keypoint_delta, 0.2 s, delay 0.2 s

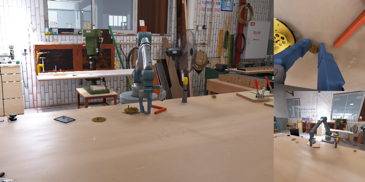R 82 516 1685, 1 100 -7, 93 -3 -36, 28. Base. Camera 534, 0 22 98, 100 -1 0

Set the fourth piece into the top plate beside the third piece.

R504484511510500505501499506 B500500500
